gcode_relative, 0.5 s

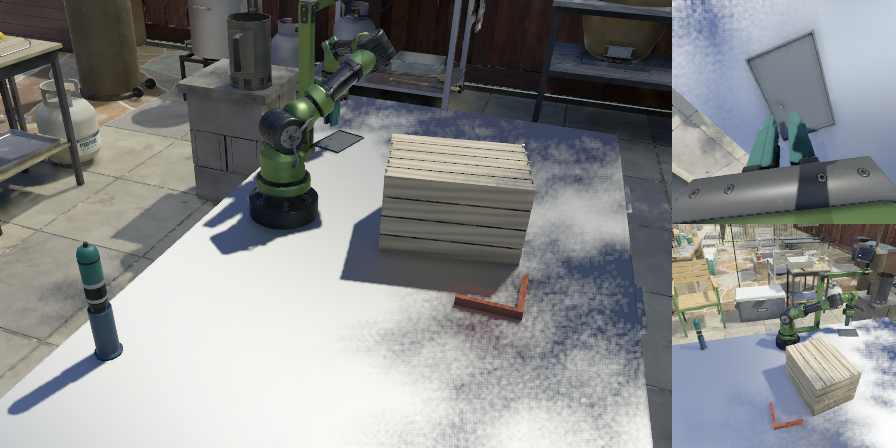R -49 462 69, 0 0 -100, 91 -42 0, 17. Camera 542 -1176 745, -28 81 -51, 94 34 3

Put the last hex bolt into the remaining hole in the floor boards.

G91 G1 X-1.7 Y-4.7 Z-24.8 A0.0 B0.0 C22.9 S11.7
